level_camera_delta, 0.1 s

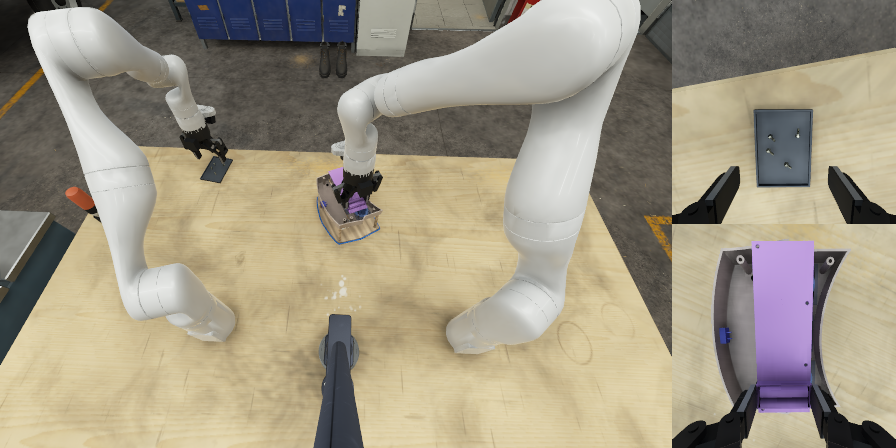R 56 658 472, 1 100 0, 93 -1 37, 53. L -438 745 714, 1 100 -1, 98 -1 -22, 85. Camera 810, 0 86 51, 100 0 0

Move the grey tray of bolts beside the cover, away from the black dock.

R501507498500500500487 L500499500500500500500
